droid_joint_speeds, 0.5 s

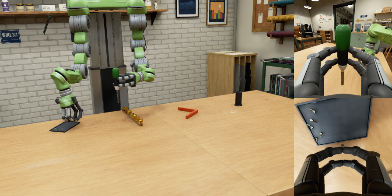R joints 24 3 28 70 55 -125 -111, 498 -330 798, 9 18 -98, -69 72 7, 0, tips 18 -7 130, 18 7 130, -18 6 130, -18 -6 130. L joints -11 -19 43 68 105 -59 17, 548 -95 997, 47 -88 1, -88 -47 -2, 22, tips 19 18 145, 18 -19 145, -18 -19 145, -18 19 145. Torso joints 731. Base. Camera 1858 -417 1242, -91 34 -25, 36 93 -5

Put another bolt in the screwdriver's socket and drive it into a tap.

[0.07, -0.10, 0.10, -0.04, 0.25, 0.09, 0.53, 1.00, 0.000, 0.000, 0.000, 0.000, 0.000, 0.000, 0.000, 0.000, 0.000, 0.000, 0.000, 0.000, 0.00, 0.00, 0.00, 0.00, 0.00, 0.00, 0.00, 0.94, 0.000, 0.000, 0.000, 0.000, 0.000, 0.000, 0.000, 0.000, 0.000, 0.000, 0.000, 0.000, 0.000, 0.000, 0.000, 0.000]
